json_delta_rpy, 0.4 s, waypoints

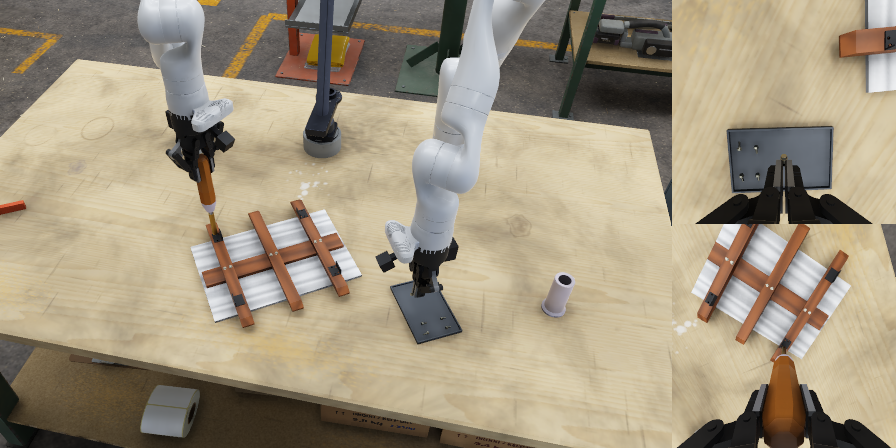R 392 -152 226, 0 0 -100, 92 -40 0, 30. L 483 308 80, -1 -4 -100, -88 -48 3, 2. Camera 1254 307 1014, -69 -15 -71, -21 98 0

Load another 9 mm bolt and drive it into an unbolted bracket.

{"right": {"position": {"x": -0.8, "y": -0.3, "z": -4.1}, "rotation": {"roll": -0.2, "pitch": 0.1, "yaw": 0.0}, "grip": 0.00}, "left": {"position": {"x": -22.6, "y": -72.9, "z": 52.8}, "rotation": {"roll": -7.8, "pitch": 1.7, "yaw": -14.8}, "grip": 0.00}}
